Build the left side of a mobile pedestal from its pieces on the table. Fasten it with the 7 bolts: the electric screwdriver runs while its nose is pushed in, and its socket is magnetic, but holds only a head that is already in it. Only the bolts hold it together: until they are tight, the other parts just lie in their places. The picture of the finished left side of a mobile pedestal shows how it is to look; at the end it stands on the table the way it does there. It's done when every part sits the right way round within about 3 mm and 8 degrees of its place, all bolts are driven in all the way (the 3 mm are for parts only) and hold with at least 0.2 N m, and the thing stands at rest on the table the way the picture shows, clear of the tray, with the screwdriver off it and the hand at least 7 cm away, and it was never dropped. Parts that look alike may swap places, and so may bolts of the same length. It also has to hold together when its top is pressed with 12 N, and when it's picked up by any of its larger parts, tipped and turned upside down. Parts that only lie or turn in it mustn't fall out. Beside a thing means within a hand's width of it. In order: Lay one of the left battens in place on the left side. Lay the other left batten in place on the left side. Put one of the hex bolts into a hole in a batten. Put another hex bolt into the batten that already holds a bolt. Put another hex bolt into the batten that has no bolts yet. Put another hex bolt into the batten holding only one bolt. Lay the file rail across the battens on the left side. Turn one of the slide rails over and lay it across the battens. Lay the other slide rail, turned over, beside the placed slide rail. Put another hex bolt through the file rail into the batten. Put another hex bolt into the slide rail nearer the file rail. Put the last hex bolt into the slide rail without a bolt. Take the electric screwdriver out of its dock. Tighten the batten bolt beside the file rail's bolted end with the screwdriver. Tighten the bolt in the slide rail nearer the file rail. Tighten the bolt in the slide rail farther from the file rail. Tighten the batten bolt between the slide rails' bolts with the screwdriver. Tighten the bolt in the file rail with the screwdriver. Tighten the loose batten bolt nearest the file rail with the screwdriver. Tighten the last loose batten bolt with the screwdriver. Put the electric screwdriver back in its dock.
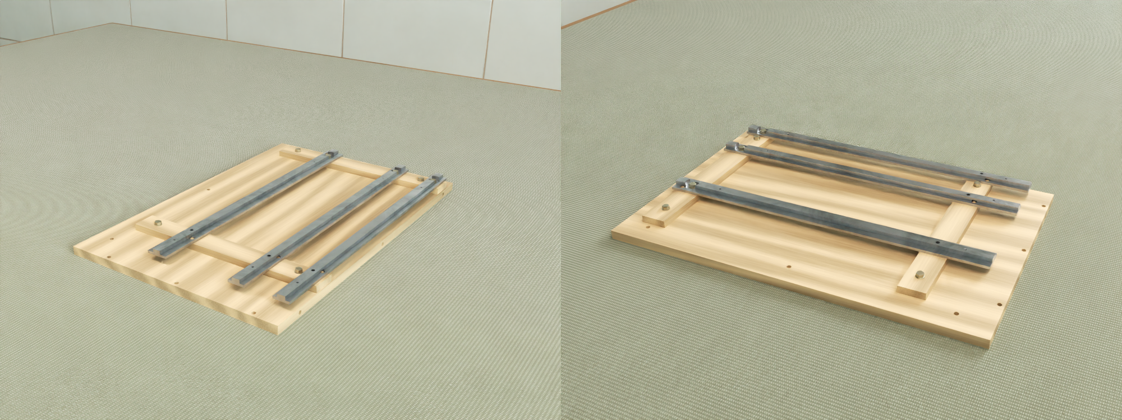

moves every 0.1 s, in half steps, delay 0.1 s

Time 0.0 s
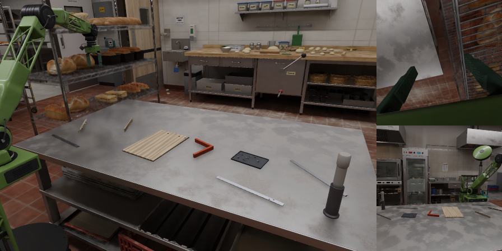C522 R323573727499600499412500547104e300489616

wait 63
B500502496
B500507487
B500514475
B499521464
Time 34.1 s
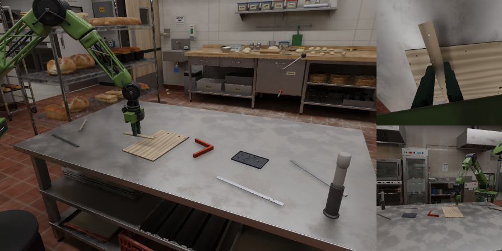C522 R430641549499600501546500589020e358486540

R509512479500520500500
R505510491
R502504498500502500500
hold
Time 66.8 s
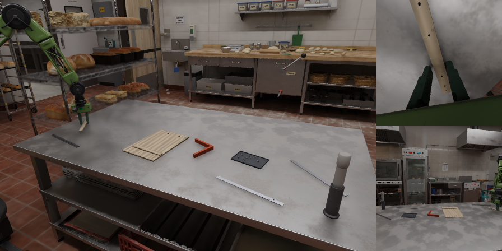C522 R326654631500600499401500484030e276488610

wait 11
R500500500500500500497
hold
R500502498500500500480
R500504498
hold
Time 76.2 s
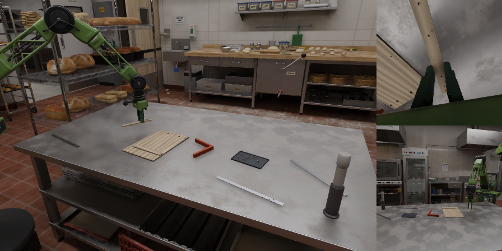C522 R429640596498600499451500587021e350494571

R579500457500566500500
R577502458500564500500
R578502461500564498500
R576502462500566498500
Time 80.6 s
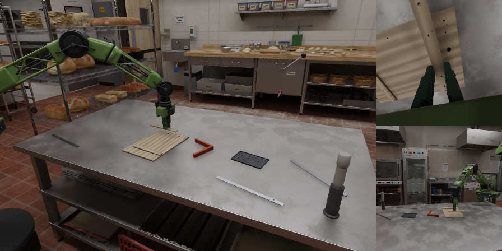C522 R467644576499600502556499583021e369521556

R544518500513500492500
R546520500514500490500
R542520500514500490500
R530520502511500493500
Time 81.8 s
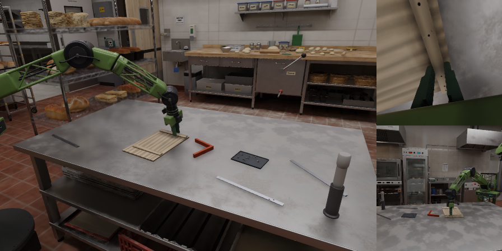C522 R480652576508598516555482582021e375532551

R499502496498500502500
R499502496493500505500
R498504498487500508500
R500506500484500510500
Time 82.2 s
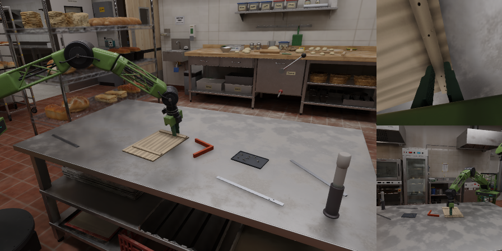C522 R480653576507599514555485582021e375533551

R500508502484500510500
R500508502489500509500
R502506500491500505500
R502504500
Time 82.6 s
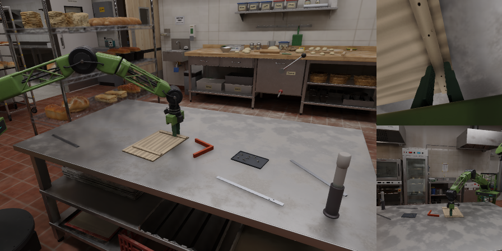C522 R480654576499600503556498583021e377540555

hold
hold
R502504500500500500500
hold
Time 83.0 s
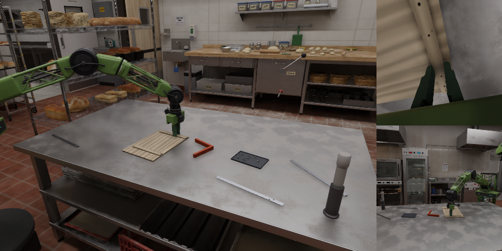C522 R480654576498600501556500583021e377541556

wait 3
R502502502
R502500502
hold
R502500500500500498514
R500500500500500500505
R500500500502500500500
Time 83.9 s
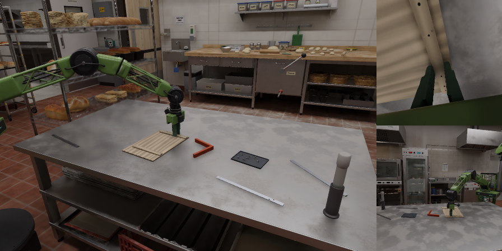C522 R480654576498600500556500583024e377541556

hold
R500498500
R500494502
R498486502
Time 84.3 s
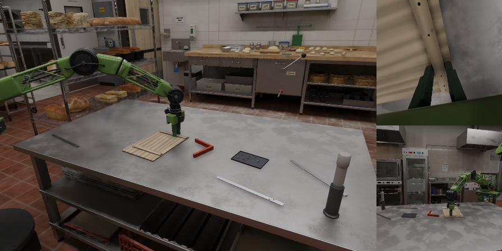C522 R480654576498600501556500583026e377541556

R493474505
R486464510500500500507
R478452515
R471448516500500500505
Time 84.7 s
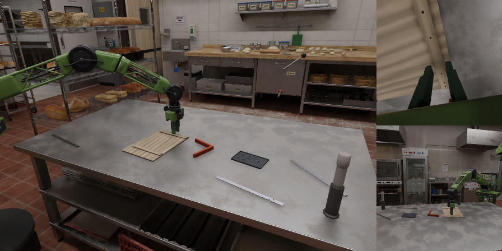C522 R478649577498600501556500583033e375536556

R469450520
R473460518
R482472514
R489484507
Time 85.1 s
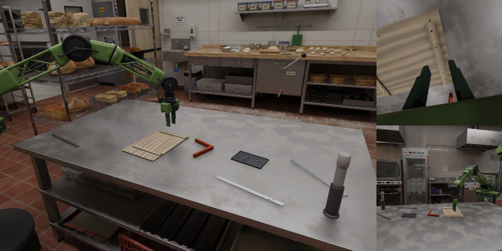C522 R472638581499600501556500583038e370524558

hold
hold
hold
hold
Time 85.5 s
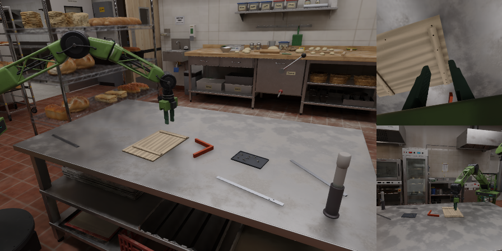C522 R471636582499600501556500583038e369522559

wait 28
B502498500
B508494499
B516488499
B522482498
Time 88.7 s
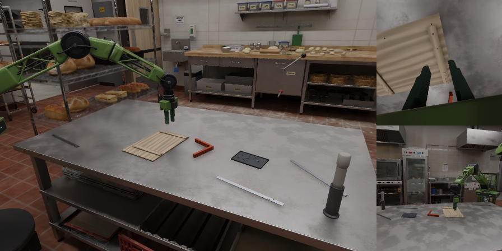C522 R472636581499600501556500583038e371522558

B528477498
R500500500 B535472497
B540468497
B544465497
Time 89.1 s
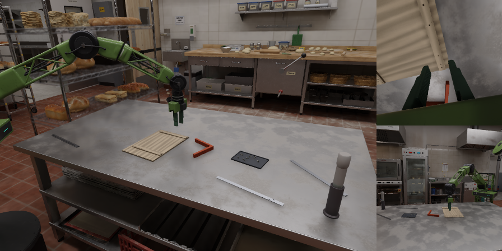C522 R487636572499600501557500582038e385522550

B548462496
B550460496
B552459496
B553459496
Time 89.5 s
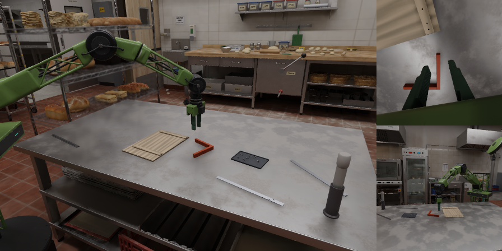C522 R511636557498600501558500582038e409522535

B553459496
B552460496
B550461496
B547464497
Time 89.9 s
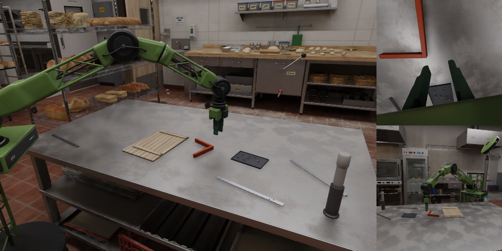C522 R539636540498600501559500581038e436522520

B543468497
B538472497
B532476497
B526480498
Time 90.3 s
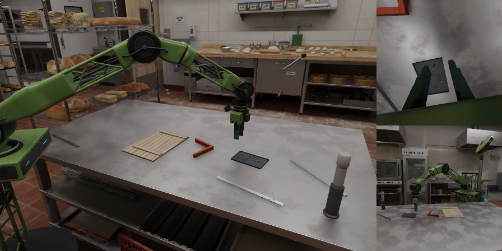C522 R561636526498600501559500580038e459522507

B519486499
B512491499
B505496499
hold
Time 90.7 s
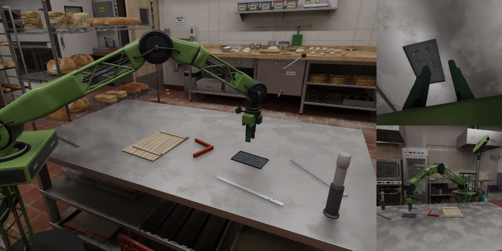C522 R571636520498600501560500580038e469522501

hold
hold
hold
hold
hold
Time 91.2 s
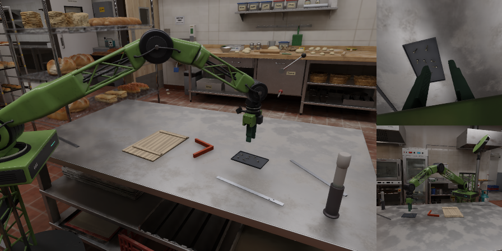C522 R571636519498600501560500580038e469522501

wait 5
R500500500500500500504
R498498498
R497496495500500500511
R493492493
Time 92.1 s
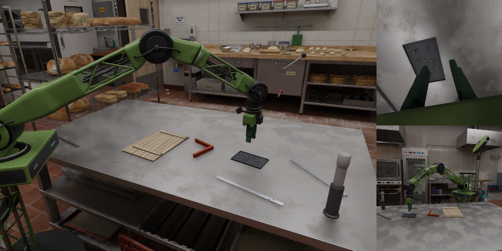C522 R571636519498600501560500580042e469521501

R491490491500500500517
R490486486
R488486484500502500518
R488488486
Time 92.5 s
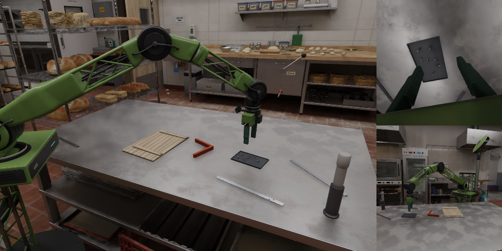C522 R570634517499600501560500580071e467518499

R489490490498500500503
R493494495
R496496497
hold
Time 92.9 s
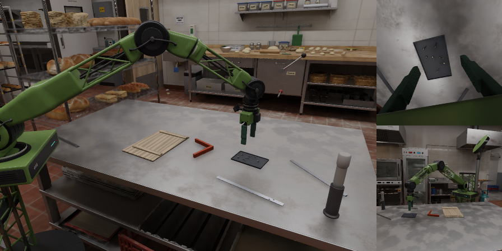C522 R567632514499600501560500580088e466514498

hold
hold
hold
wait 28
R498500498498494502500
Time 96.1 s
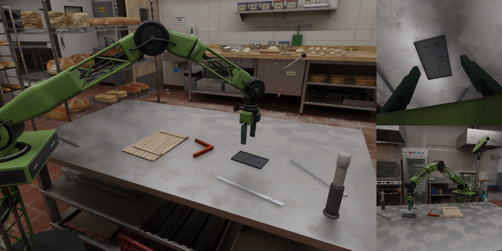C522 R567632514499600501560500580088e466514498

R496502497495486505494
R493504495490476511500
R491508493486466516490
R489508490483454522500
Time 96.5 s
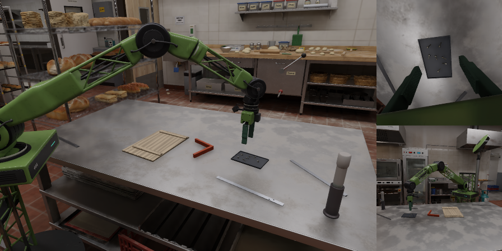C522 R566632513493600495548508587076e467516499

R488510486478448525493
R488508484478446525500
R488508484478446525494
R490506484476444525500
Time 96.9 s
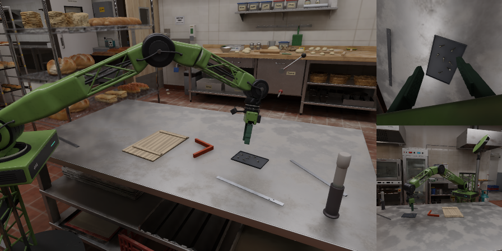C522 R563634510481595475508527596065e470526505

R492506485476444525494
R494506485476446525500
R494506487476446525493
R496506487476444525500
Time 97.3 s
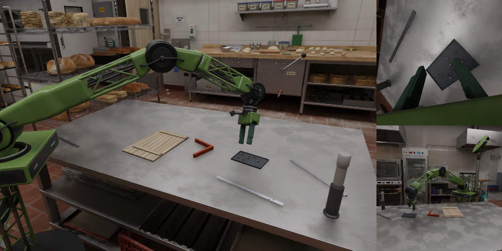C522 R561635507480585451462540584054e471532512

R496504485476444525494
R498504488476444525500
R500506488478446525494
R499504490478446525500
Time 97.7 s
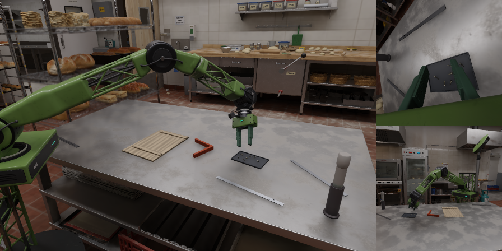C522 R560636504490571430424540552042e470534519

R499504492476444525493
R501504494476444525500
R503504492478444525494
R503504492478444525500
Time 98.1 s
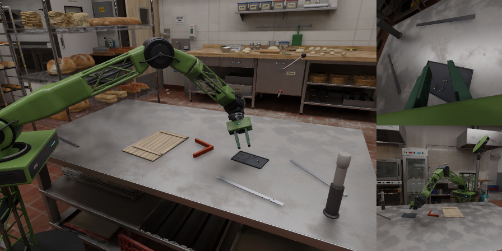C522 R561637501510558419404528508030e467530524

R503506496479446523493
R504512499481450522500
R502516498483456520500
R502520498488468514500
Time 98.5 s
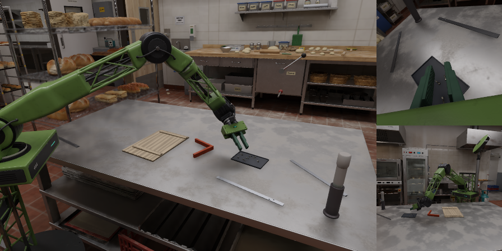C522 R562639500533549419406508466022e464525525

R502520500493480509500
R502520500495490505500
R500516498
hold
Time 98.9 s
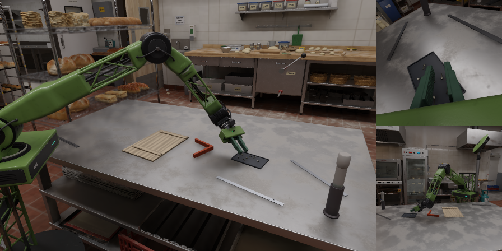C522 R562643500541547422411500454022e464525525

R500502500
hold
hold
hold
hold
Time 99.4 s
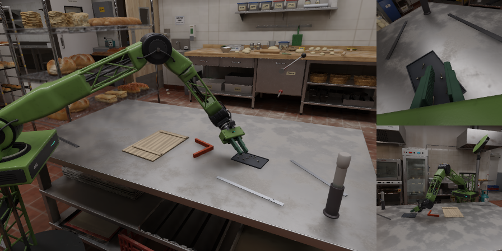C522 R562644500540547422411500454022e465526525

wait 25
R500502500500500500496
R500504500500498500500
R502506502500498500493
R504512503500498500500
R504520501500496500500
